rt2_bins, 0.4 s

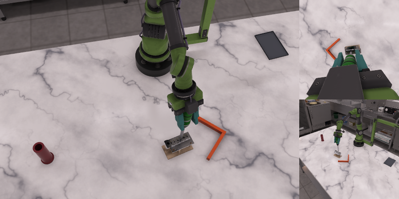R 421 14 223, 33 9 -94, 25 -97 0, 39. Camera 816 -187 1096, -49 10 -86, 20 98 0

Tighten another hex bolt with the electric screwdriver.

0 125 127 129 128 128 128 251
